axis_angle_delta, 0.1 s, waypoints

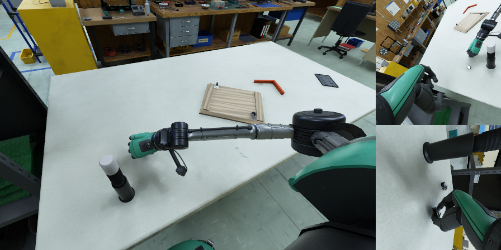R 503 -66 19, 65 -4 -76, 3 100 -2, 4, tips 15 33 123, 16 59 124, 7 45 63, -10 42 56, -22 41 51. L 471 269 333, 0 0 -100, -71 71 0, 17, tips 17 -24 106, 17 -70 108, 7 -44 74, -10 -40 66, -21 -40 59. Base. Head -27 40. Camera 134 -39 523, 59 -35 -73, -45 -89 6

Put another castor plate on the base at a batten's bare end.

right position: 0.1 0.0 0.6; rotation: 0.05 1.00 0.00 9.3; gripper: 0.0; thumb: 0.1 0.7 -0.2; index: 0.1 -0.7 -0.2; middle: 0.0 0.0 0.0; ring: 0.0 0.1 0.0; little: 0.0 0.0 0.0
left position: 0.0 0.0 0.0; rotation: -0.15 0.24 0.96 0.4; gripper: 1.7; thumb: 0.0 0.0 0.0; index: -0.1 0.0 0.0; middle: 0.0 0.0 -0.1; ring: 0.0 0.0 0.0; little: 0.0 0.0 0.0
base: 0.0 0.1 0.0
head: 0.1 0.0
